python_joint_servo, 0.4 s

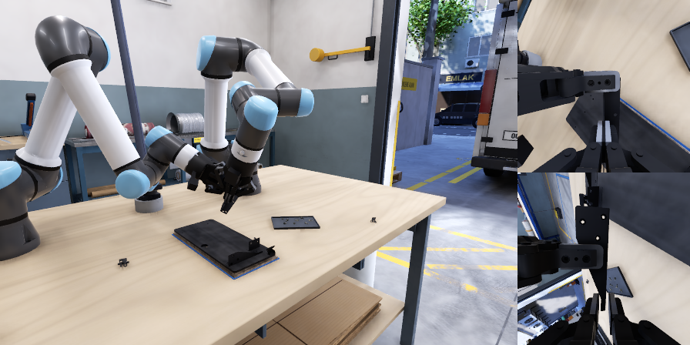R joints 51 28 128 211 99 -63, 367 118 133, 64 54 -55, -62 -7 -78, 12. L joints 24 20 96 86 80 -38, 413 72 134, -52 4 -85, 74 52 -43, 0. Camera 1067 -408 379, -72 66 -22, 67 74 0
right.servo_j([0.899, 0.482, 2.234, 3.690, 1.732, -1.103])
right.gripper.move(0.012)
left.servo_j([0.413, 0.348, 1.683, 1.504, 1.392, -0.670])
left.gripper.move(0.000)

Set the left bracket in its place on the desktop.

right.servo_j([0.903, 0.478, 2.238, 3.690, 1.736, -1.101])
